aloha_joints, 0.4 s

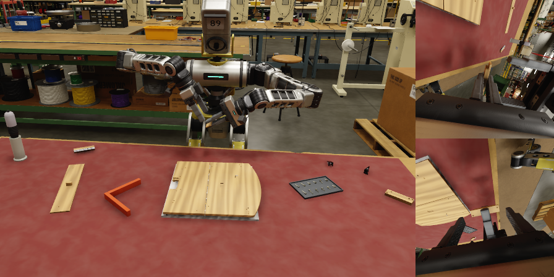R joints 113 31 -98 90 -54 68 -34, 460 -18 170, 0 50 -87, -100 0 0, 89. L joints 81 43 -76 99 -55 52 -137, 459 10 134, 0 -87 -50, 0 -50 87, 8. Torso joints 233. Base. Camera 1666 130 628, -90 -10 -42, -11 99 0
[1.420, 0.750, -1.329, 1.725, -0.961, 0.902, -2.390, 0.07, 1.968, 0.539, -1.711, 1.577, -0.946, 1.194, -0.591, 0.81, 0.233, 0.000, 0.000, 0.000]

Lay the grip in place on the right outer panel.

[1.419, 0.751, -1.329, 1.725, -0.961, 0.902, -2.387, 0.06, 1.958, 0.532, -1.716, 1.583, -0.956, 1.176, -0.585, 0.81, 0.233, 0.000, 0.000, 0.000]
